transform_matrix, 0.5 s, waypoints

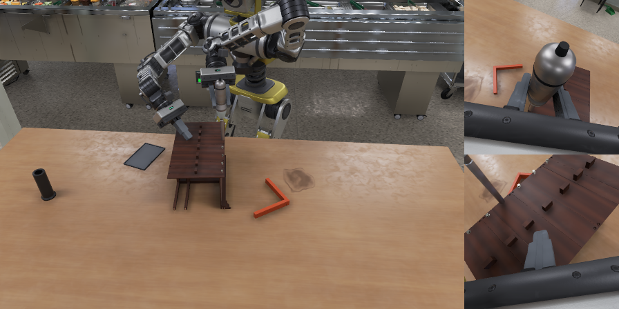R 514 103 171, 2 75 -66, 100 -2 1, 0. L 453 206 301, 60 58 -56, 69 -72 -1, 34. Base. Camera 1260 844 888, -64 -47 -61, -59 81 -1
right matrix: 0.006 1.000 0.016 0.514 0.658 -0.016 0.753 0.103 0.753 0.005 -0.658 0.171; gripper: 0.000
left matrix: 0.406 0.693 0.595 0.453 0.385 -0.721 0.577 0.206 0.829 -0.005 -0.560 0.301; gripper: 0.034
base: 0.000 0.000 0.000

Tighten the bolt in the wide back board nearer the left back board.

right matrix: 0.011 1.000 0.012 0.515 0.668 -0.016 0.744 0.103 0.744 0.000 -0.668 0.164
left matrix: 0.411 0.693 0.593 0.454 0.389 -0.721 0.573 0.206 0.825 -0.005 -0.565 0.295; gripper: 0.024
